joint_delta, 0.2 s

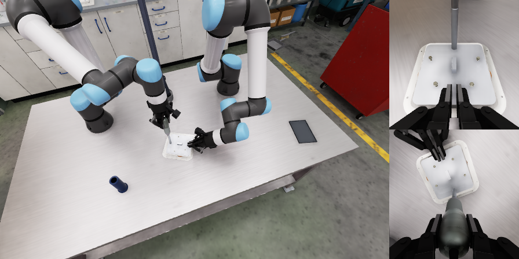R joints 34 -3 115 113 90 -6, 353 -58 199, 2 1 -100, 64 -77 1, 34. L joints 8 24 124 122 39 57, 412 44 38, -39 -73 -57, -88 48 -1, 6. Camera 871 -69 829, -56 16 -81, 33 94 -4

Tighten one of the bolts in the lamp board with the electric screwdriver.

R500496497493500501486 L502505503512505506502
